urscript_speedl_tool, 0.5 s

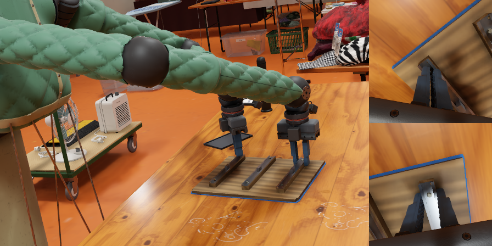R 248 611 1495, 0 100 0, 87 0 -49, 21. L 77 594 1599, 0 100 0, 18 0 -98, 5. Camera 635, -4 29 96, 99 15 0

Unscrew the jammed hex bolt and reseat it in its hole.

speedl(in_tool([0.000, 0.000, 0.000, 0.00, 0.00, 0.00]), a=5) # right
rq_move(255) # right
speedl(in_tool([0.000, 0.000, 0.001, 0.00, 0.01, 0.67]), a=5) # left
rq_move(255) # left
